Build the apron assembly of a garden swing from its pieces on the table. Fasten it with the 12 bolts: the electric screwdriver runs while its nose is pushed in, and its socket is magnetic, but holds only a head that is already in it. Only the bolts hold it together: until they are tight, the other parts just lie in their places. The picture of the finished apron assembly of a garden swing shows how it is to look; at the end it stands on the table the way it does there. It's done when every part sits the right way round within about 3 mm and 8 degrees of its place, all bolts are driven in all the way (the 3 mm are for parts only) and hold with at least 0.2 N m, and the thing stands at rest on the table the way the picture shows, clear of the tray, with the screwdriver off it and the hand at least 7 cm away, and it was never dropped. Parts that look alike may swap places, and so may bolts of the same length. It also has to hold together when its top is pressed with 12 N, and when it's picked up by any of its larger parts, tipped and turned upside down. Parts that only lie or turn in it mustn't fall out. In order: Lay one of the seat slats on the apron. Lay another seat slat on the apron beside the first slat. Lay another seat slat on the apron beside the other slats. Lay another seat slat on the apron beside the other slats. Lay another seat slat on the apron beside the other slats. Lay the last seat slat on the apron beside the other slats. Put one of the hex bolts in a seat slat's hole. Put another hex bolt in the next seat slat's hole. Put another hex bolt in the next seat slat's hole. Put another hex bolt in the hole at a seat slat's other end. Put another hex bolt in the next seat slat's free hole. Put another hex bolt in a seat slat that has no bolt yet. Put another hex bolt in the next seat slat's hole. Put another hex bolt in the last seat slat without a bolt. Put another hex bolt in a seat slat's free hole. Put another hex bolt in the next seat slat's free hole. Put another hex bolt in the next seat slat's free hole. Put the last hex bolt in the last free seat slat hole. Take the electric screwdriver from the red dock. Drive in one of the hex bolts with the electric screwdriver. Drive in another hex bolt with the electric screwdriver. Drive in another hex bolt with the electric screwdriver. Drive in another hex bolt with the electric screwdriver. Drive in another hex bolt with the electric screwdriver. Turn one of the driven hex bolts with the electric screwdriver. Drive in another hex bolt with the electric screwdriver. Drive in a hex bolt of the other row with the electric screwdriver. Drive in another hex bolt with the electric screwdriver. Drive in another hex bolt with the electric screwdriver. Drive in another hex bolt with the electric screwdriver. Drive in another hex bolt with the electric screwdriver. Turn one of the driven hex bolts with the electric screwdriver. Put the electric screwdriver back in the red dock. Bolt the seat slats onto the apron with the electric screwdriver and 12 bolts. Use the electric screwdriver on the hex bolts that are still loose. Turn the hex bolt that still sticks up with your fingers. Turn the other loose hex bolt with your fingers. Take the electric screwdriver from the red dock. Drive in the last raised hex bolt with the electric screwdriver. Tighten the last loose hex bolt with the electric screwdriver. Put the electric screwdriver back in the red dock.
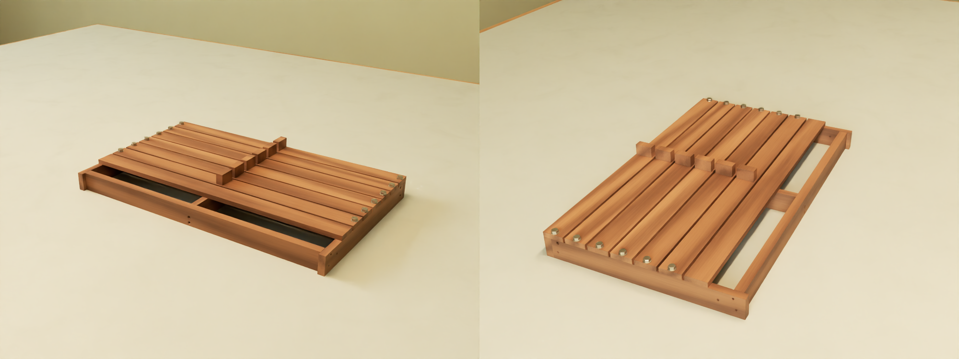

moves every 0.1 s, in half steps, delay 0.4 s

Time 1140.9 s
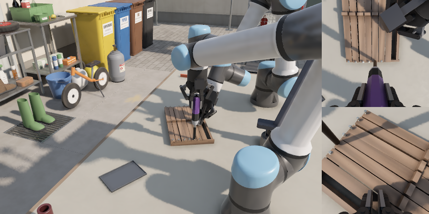C528 R542662519466590473438500578009 L534625489501600500600499508027

hold
L500506500
L500508500
L500510500
hold
L500508500
L500510500
